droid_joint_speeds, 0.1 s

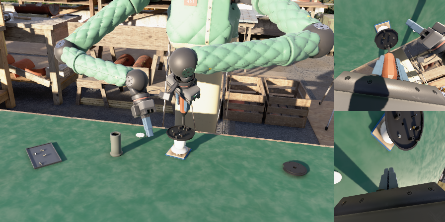R joints 41 45 -65 113 43 -61 -68, 716 -107 75, 40 34 -85, 63 57 53, 2. L joints 75 26 -85 87 104 -99 23, 739 18 220, -50 -4 -87, -54 -77 34, 29. Torso joints 774. Base. Camera 1753 144 668, -89 -16 -42, -19 98 3

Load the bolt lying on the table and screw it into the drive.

[0.00, 0.11, -0.10, 0.09, -0.24, 0.34, -0.46, 1.00, 0.02, -0.01, -0.01, 0.03, -0.02, 0.02, 0.13, 1.00, 0.001, 0.000, 0.000, 0.00]
